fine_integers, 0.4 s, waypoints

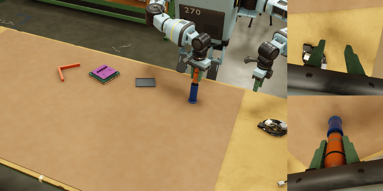R 493 101 156, 0 0 -100, -31 -95 0, 31. L 434 401 150, 0 -1 -100, -95 30 0, 40. Base. Camera 1855 379 1161, -71 -29 -64, -39 92 2
49330,10138,15578,30994,-4928,3,3059,43445,40126,14974,18523,-25302,48,4002,0,0,0

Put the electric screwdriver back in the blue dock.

49305,10168,14995,30998,-4920,-18,0,43432,40122,14970,18519,-25294,31,4002,-1,-1,0
